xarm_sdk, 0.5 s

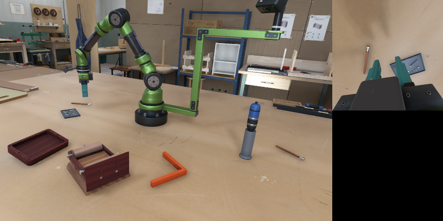R 58 -391 92, -2 -2 -100, 70 72 -3, 35. Camera 928 512 450, -85 -39 -35, -44 90 5
arm.set_servo_cartesian([57.9, -391.4, 92.4, -178.3, 0.2, 135.8])
arm.set_gripper_position(318)

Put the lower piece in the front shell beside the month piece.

arm.set_servo_cartesian([-6.6, -416.3, 74.1, -179.5, -0.5, 110.9])
